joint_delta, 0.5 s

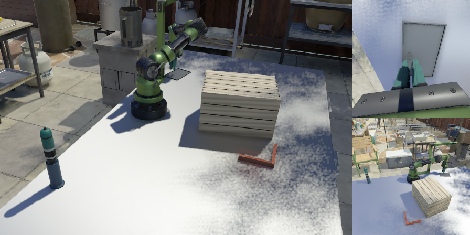R joints -52 62 70 94 -86 84 -157, -51 457 45, 0 0 -100, 100 -1 0, 12. Camera 542 -1176 745, -28 81 -51, 94 34 3

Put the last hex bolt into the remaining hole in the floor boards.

R500519500505480495498500
